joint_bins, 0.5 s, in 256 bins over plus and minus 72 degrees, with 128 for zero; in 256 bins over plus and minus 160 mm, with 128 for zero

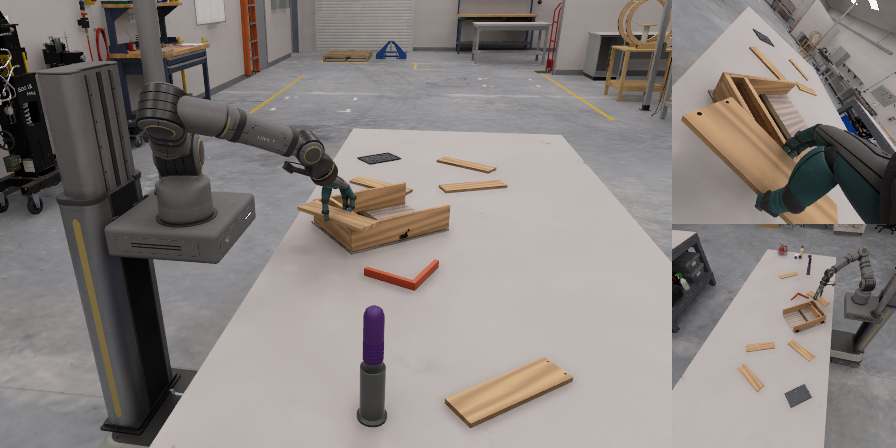R joints 77 56 84 126 -48 32 -24, 427 62 112, -1 -1 -100, 57 82 -1, 56, tips 13 6 104, 17 74 105, 3 75 105. Torso joints 504. Base. Camera 642 -1135 607, -16 90 -40, 98 17 -1

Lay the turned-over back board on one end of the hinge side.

91 83 111 133 133 99 184 130 129 130 127 129 127 127 128 127 128 128 128 128 128
